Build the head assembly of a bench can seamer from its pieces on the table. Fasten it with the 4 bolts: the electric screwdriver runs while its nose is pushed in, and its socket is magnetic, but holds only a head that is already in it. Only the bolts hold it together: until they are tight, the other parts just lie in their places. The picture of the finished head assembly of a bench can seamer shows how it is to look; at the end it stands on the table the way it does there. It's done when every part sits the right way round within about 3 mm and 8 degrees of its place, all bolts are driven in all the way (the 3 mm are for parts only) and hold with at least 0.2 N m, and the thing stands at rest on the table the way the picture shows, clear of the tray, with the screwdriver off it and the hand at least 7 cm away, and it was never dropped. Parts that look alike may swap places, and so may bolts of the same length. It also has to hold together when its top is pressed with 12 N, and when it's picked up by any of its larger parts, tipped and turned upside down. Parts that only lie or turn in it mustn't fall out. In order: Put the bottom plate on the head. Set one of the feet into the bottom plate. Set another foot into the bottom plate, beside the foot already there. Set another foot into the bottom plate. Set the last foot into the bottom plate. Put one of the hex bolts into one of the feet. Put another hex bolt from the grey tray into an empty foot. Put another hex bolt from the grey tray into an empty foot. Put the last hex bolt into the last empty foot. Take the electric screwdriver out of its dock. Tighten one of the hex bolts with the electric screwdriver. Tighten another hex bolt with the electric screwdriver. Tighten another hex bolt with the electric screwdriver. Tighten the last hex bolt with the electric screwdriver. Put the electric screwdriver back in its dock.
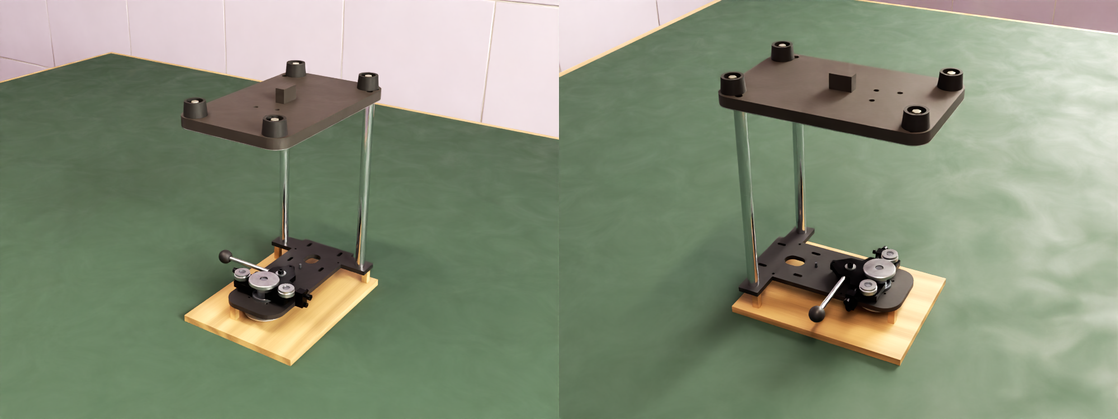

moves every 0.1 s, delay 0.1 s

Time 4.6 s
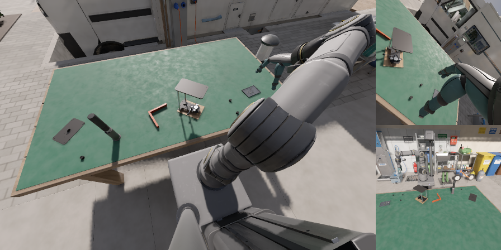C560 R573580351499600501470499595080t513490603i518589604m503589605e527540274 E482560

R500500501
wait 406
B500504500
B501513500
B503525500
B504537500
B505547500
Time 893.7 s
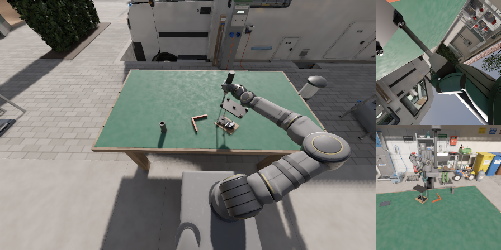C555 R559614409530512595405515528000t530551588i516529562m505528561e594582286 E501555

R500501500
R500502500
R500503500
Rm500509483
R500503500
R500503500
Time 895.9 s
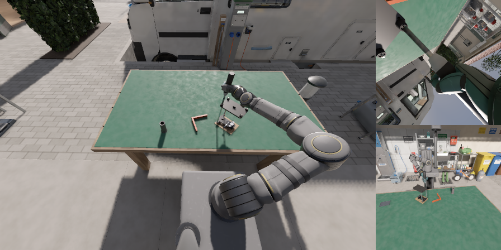C555 R559615409530513595405515528000t530551588i516529562m504528561e594583287 E501555

hold
R500503500
hold
R500503500
hold
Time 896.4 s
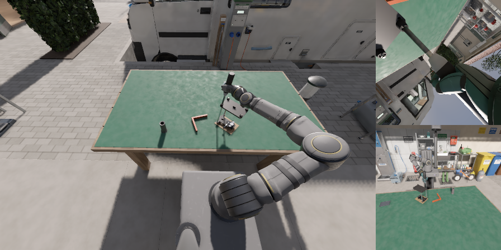C555 R559616409530513595405515528000t529551588i516529562m504528561e594583287 E501555

hold
R500503501
hold
Rt499511493
hold
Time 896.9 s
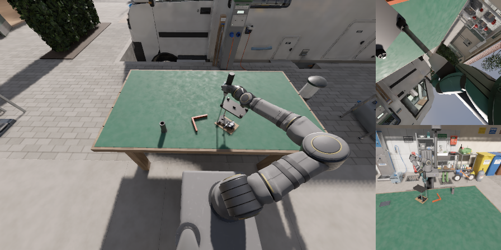C555 R559616409530513595405515528000t529551588i516529562m504528561e594583287 E501555

R499503500
hold
hold
R500503501
hold
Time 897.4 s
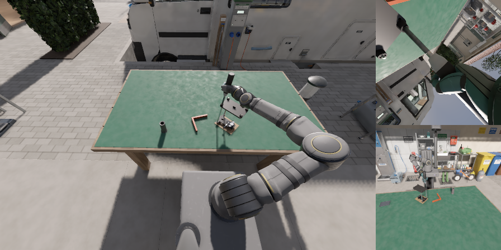C555 R559616409530513595405515528000t529551588i516529562m504528561e594583287 E501555

R500503501
hold
R500503500
hold
R500503500
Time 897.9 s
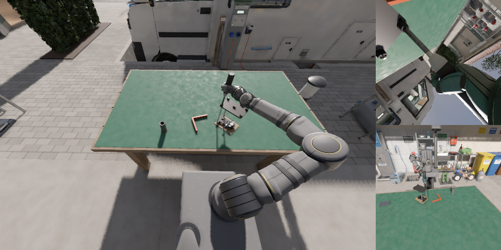C555 R559616409530513594405515528000t529551588i516529562m504528561e594583287 E501555

hold
hold
R499503501
Rt500511493
hold
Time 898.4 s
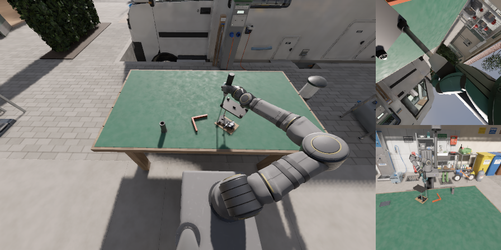C555 R559616409530513595405515528000t529551588i516529562m504528561e595583287 E501555

R500503500
hold
R500503500
hold
R500504501
